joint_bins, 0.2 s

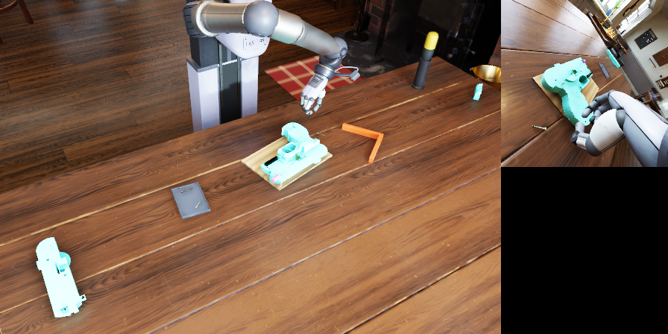R joints 112 -5 62 99 103 95 -9, 380 57 81, 0 0 -100, 25 -97 0, 4, tips 15 28 90, 15 51 91, 6 36 62, -8 34 55. Torso joints 700. Base. Camera 1275 -695 884, -64 38 -67, 50 86 1

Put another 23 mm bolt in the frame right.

132 131 128 143 114 121 114 11 128 128 128 128 128 128 128 128 128 128 128 128 128 128 128 128
